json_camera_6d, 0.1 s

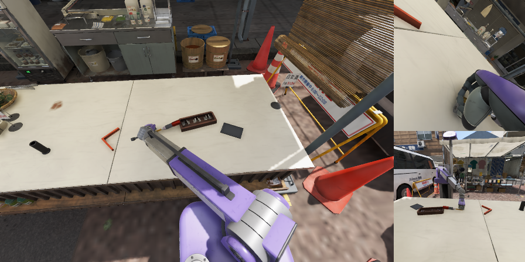R -326 26 1089, 5 50 86, -25 -83 50, 0, tips 18 43 103, 20 53 102, 7 33 74, -8 29 67, -17 31 60. Base. Head -5 54. Camera 1653, 0 -59 -81
{"arm": {"position": [-0.326, 0.026, 1.089], "rotation": [-0.967, 0.243, -0.082, -0.251, -0.830, 0.499], "gripper": 0.000, "thumb": [0.018, 0.043, 0.103], "index": [0.020, 0.053, 0.102], "middle": [0.007, 0.033, 0.074], "ring": [-0.008, 0.029, 0.067], "little": [-0.017, 0.031, 0.060]}, "base": [0.000, 0.000, 0.000], "head": [-0.088, 0.942]}

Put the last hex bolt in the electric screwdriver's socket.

{"arm": {"position": [-0.326, 0.025, 1.090], "rotation": [-0.962, 0.257, -0.091, -0.268, -0.826, 0.497], "gripper": 0.000, "thumb": [0.018, 0.045, 0.102], "index": [0.020, 0.052, 0.101], "middle": [0.007, 0.033, 0.074], "ring": [-0.009, 0.029, 0.066], "little": [-0.017, 0.031, 0.061]}, "base": [0.000, 0.000, 0.000], "head": [-0.088, 0.942]}
